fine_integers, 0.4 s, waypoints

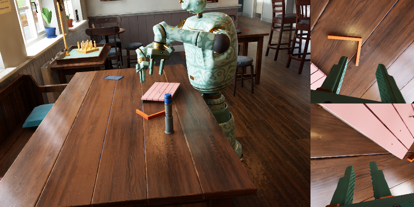R 464 -138 83, 19 58 -79, -26 81 53, 25. L 514 321 271, 21 0 -98, 96 17 21, 47. Base. Camera 937 1638 683, -27 -88 -39, -95 32 -6
46375,-13757,8323,-2792,27372,8570,2496,51364,32064,27074,19089,22748,2057,4682,0,0,0

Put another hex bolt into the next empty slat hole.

49141,-20581,7978,4133,28254,10045,2996,51374,32060,27069,19091,22752,2062,4682,-2,-26,2
